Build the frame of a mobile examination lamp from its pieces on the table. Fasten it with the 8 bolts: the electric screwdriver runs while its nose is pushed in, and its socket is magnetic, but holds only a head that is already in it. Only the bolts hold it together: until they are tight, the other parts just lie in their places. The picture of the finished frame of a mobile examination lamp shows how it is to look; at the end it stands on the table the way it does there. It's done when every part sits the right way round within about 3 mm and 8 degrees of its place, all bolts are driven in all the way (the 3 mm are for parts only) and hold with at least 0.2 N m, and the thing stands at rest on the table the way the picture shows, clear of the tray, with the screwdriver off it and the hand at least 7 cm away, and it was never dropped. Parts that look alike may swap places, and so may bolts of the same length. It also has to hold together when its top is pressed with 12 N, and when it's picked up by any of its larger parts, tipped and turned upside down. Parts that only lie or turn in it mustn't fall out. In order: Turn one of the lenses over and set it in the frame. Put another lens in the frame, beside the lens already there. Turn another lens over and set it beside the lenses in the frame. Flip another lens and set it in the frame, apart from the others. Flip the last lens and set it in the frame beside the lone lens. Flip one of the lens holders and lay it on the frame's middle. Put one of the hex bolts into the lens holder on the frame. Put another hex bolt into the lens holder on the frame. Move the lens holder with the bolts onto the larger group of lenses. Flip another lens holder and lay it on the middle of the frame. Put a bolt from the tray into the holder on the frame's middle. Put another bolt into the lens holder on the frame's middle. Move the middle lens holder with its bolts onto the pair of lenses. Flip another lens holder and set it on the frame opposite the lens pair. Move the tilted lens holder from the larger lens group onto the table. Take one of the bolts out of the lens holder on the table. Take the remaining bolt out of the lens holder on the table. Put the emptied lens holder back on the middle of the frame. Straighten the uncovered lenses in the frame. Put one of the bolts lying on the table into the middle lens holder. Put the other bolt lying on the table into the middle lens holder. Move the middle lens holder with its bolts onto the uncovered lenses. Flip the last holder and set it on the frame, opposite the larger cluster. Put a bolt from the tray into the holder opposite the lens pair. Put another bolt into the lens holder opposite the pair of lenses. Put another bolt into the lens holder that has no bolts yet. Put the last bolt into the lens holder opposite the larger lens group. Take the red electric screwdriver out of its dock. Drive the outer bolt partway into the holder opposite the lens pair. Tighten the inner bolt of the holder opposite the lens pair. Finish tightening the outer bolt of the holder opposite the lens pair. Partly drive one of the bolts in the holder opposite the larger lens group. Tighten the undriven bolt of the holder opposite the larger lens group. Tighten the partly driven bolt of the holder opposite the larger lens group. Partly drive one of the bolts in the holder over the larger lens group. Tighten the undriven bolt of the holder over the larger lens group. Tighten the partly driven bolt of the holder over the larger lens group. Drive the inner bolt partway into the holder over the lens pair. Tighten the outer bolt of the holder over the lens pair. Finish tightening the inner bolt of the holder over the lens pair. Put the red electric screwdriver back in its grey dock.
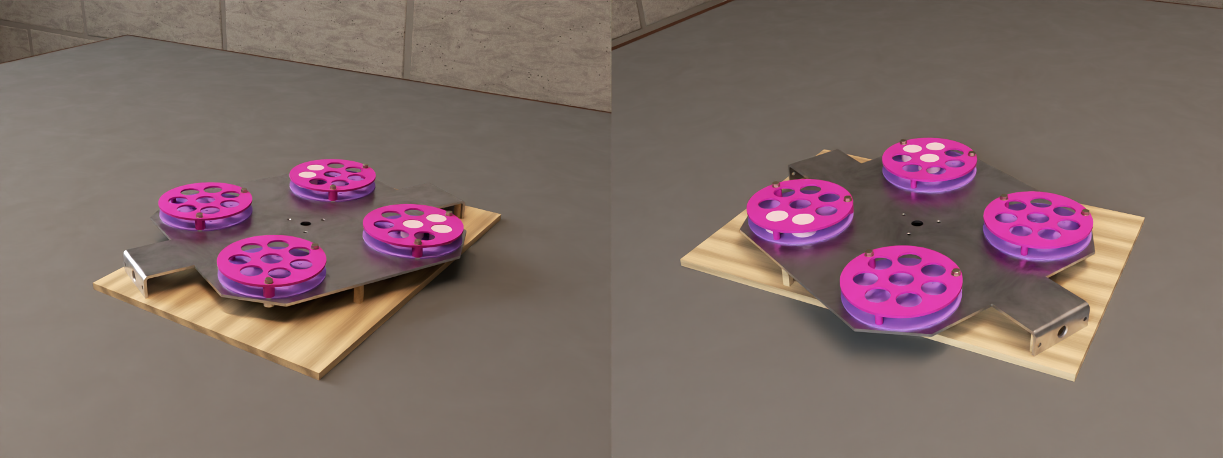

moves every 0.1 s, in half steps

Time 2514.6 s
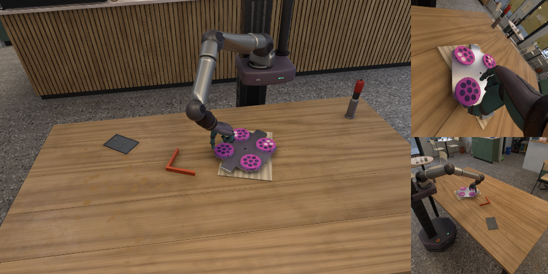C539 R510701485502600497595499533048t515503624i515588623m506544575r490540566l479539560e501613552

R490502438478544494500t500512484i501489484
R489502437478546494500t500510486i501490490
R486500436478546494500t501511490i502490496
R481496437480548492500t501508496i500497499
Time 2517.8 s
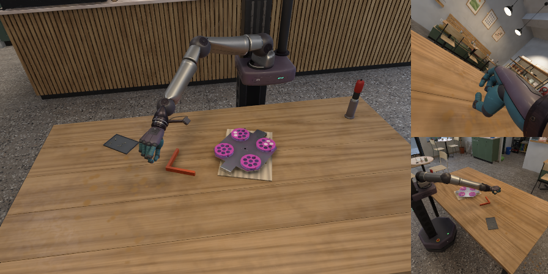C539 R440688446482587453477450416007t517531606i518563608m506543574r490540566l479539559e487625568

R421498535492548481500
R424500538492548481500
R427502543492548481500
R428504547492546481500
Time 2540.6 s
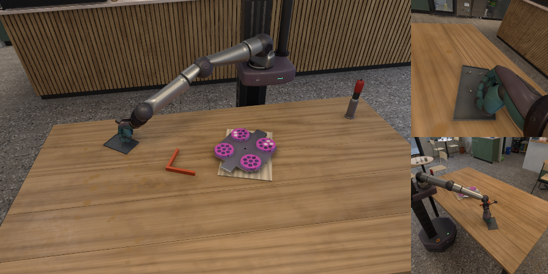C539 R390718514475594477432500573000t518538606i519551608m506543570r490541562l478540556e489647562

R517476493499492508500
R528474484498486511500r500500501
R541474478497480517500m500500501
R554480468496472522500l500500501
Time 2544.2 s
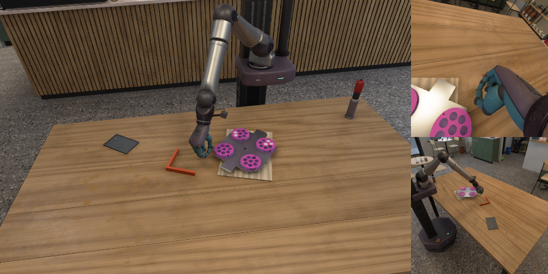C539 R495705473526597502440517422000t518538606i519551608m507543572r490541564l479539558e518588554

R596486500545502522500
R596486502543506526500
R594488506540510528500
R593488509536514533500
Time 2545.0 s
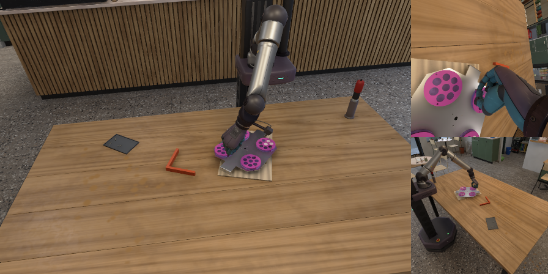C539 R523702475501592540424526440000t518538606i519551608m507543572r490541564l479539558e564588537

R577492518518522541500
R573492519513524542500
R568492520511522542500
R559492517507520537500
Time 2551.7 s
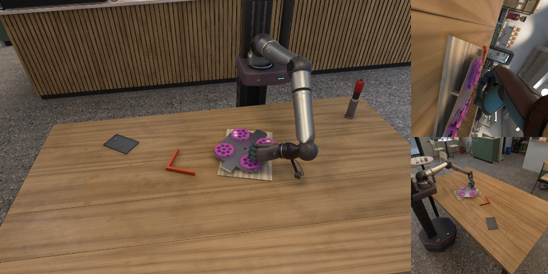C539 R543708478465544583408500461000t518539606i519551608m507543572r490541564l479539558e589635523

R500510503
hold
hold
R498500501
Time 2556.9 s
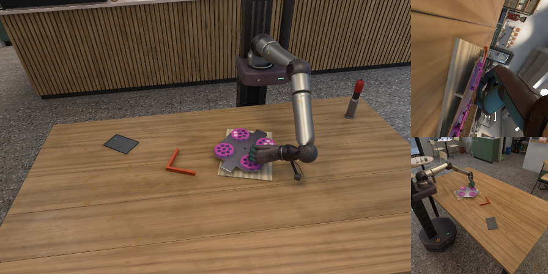C539 R543709478465544583408500461000t518539606i519551608m507543572r490541564l479539558e589637523

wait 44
R498502501
R498504501
hold
R498502504
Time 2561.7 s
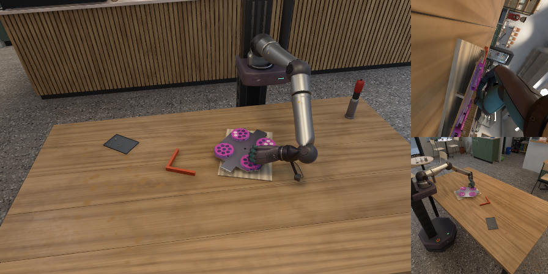C539 R543710478465544583408500461000t518539606i519551608m507543572r490541564l479539558e589638523

hold
hold
hold
hold
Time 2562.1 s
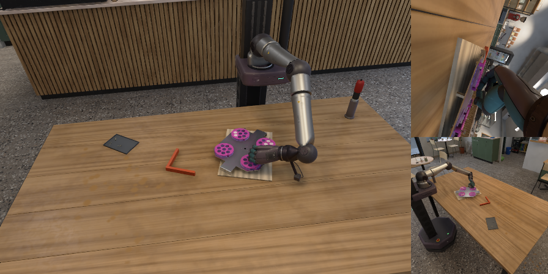C539 R543710478465544583408500461000t518538606i519551608m506543572r490541564l479539558e589637523

hold
hold
R498500501
hold
hold
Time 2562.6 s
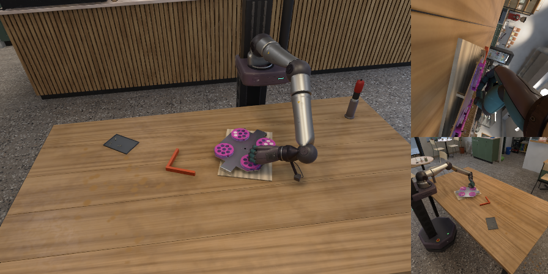C539 R543710478465544583408500461000t518538606i519551608m506543572r490541564l479539558e589638523

R498498501
hold
hold
hold
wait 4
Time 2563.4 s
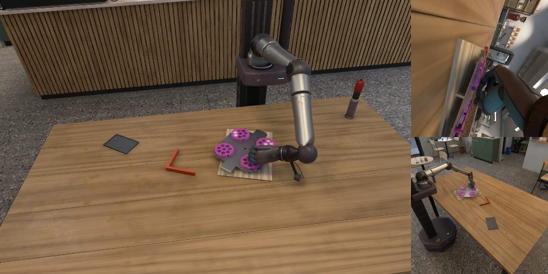C539 R543710478465544583408500461000t518538606i519551608m506543572r490541564l479539558e589638523

hold
hold
hold
hold
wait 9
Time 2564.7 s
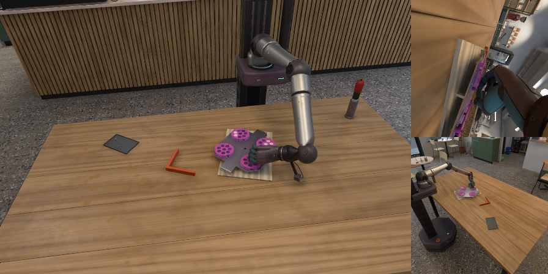C539 R543710478465544583408500461000t518538606i519551608m506543572r490541564l479539558e589638523

hold
hold
hold
hold
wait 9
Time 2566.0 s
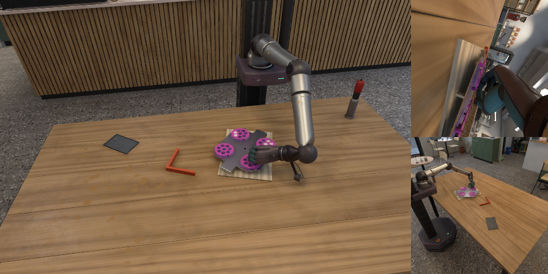C539 R543710478465544583408500461000t518538606i519551608m506543572r490541564l479539558e589638523

hold
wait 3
Rt500498500i500502500
Rt500496500i499504500
Rt500492500i499511500
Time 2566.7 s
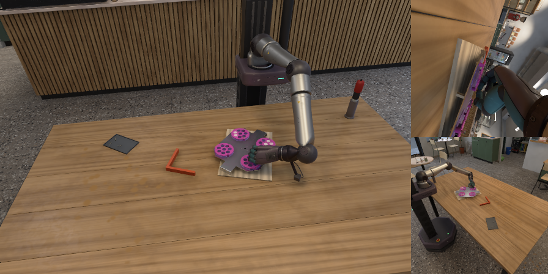C539 R543710478465544583408500461000t518536606i519554608m506543572r490541564l479539558e589638523

Rt500495500i499510500m500500501r500500501l500500501
Rm500500502
Rr500500501l500500501
hold
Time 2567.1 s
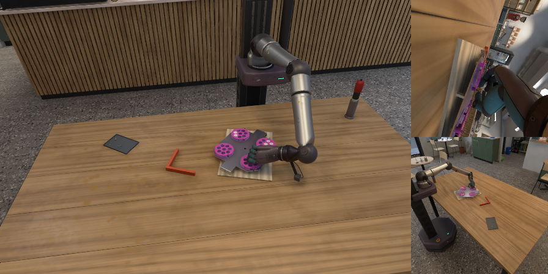C539 R543710478465544583408500461006t518532606i518563608m506543574r490541565l479539560e589638523

Rl500500501
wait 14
R498496501
R498492501
R500482500
R500472497
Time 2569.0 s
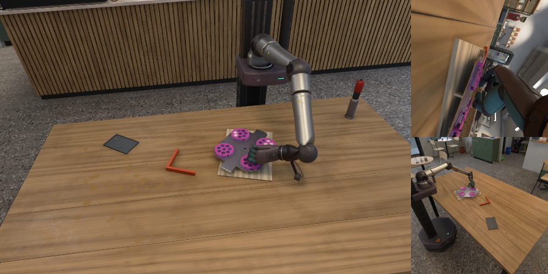C539 R543708478465544583408500461006t518532606i518563608m506543574r490541566l479539560e589637523

R500460497
R500452497
R502452499
R500458500
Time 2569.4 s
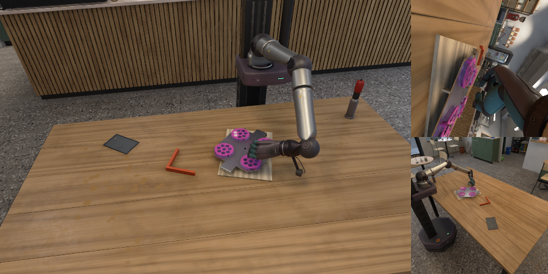C539 R543702477465544583408500461006t518532606i518563608m506543574r490541566l479539560e589632523

R501472502
R498482501
hold
R498496501
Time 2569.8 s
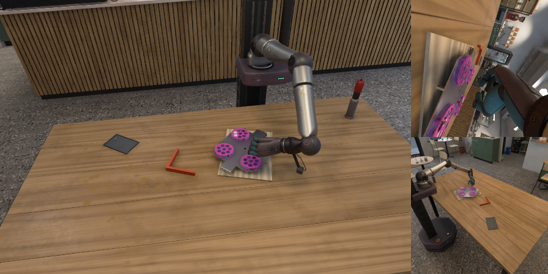C539 R543699477465544583408500461006t518532606i518563608m506543574r490541566l479539560e590630524

hold
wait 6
B500499500
B500492500
B500479500
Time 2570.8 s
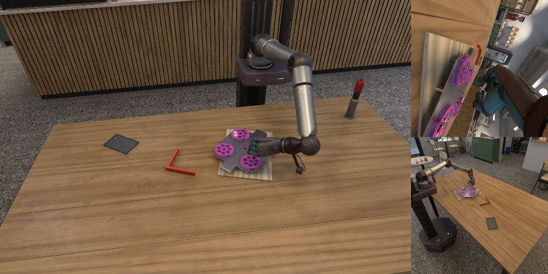C539 R543699477465544583408500461006t518532606i518563608m506543574r490541566l479539560e589630524

B500464500
B500451500
B500442500
B500438500
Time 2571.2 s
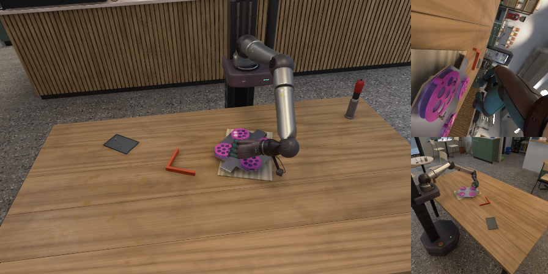C539 R520699474465544583408500461006t518532606i518563608m506543574r490541566l479539560e570630522

B500437500
B499440500
B499446500
B500456500
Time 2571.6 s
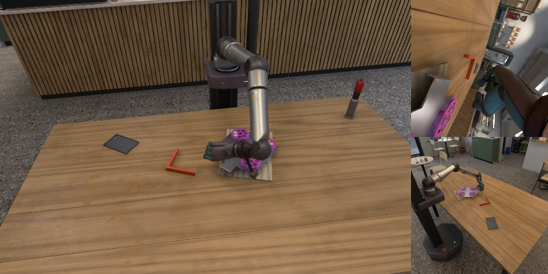C539 R496699472465544583408500461006t518532606i518563608m506543574r490541566l479539560e545630519

B500468500
B500482500
hold
hold
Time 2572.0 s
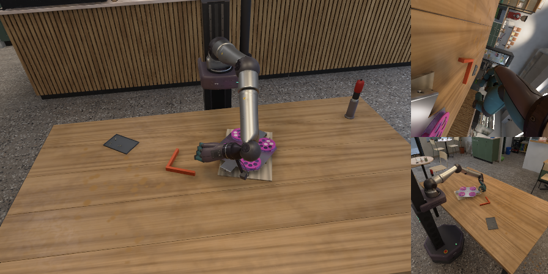C539 R490699471465544583408500461006t518532606i518563608m506543574r490541566l479539560e536630518

hold
hold
hold
hold
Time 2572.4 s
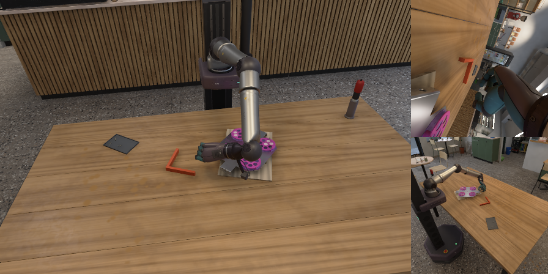C539 R490699471465544583408500461006t518532606i518563608m506543574r490541566l479539560e537630518

hold
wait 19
R494498505497500500500
R484500509494502499500
R467500516489502498500
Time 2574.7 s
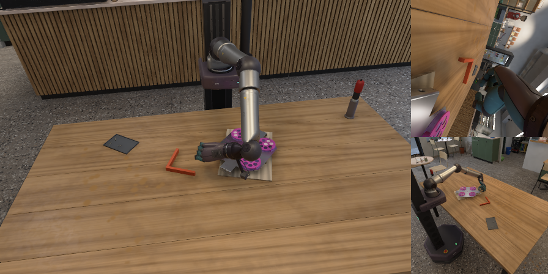C539 R489699472465545582408500461006t518532606i518563608m506543574r490541566l479539560e537629518

R448502523482504496500i500499500
R422502532475504493500
R401504540467506492500
R385504549460508489500
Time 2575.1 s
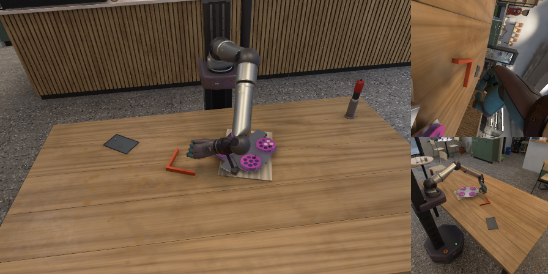C539 R479700476468554578407498463006t518532606i518562608m506543574r490541566l479539560e535620520

R374506554456508490500
R371506557455510488500
R371508557453508490500t500501500
R371508557453510490500
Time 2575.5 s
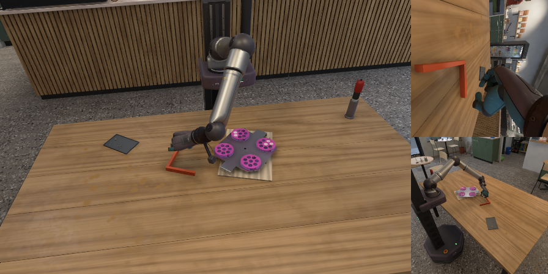C539 R460702483475573564405495469006t518532606i518562608m506543574r490541566l479539560e529607522

R371508557453508490500i500499500
R369506558453508490500t500502499i500498499l500500499
R367506559453508490500t500501500i500499500l500499500
R367508559453510490500
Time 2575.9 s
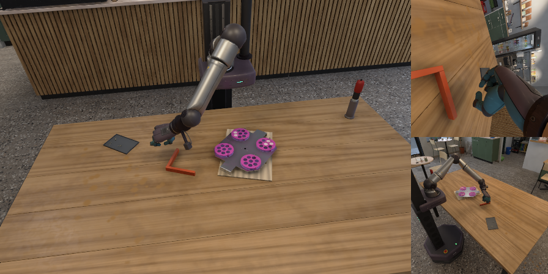C539 R440704491482588544404493474003t518534606i518560607m506543574r490541566l479539559e520599525

R367508559455510488500
R369510558455510488500
R369508558453508490500
R369510558453508490500l500501500
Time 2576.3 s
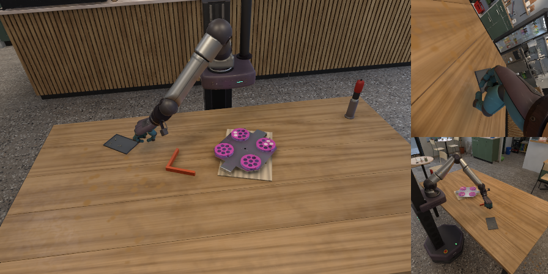C539 R419706500490597522402494481004t518533606i518561608m506543574r490541566l479538560e506595527

R369510558453508490500
R369512558453510490500
R369512558453510490500
R371512557453510490500
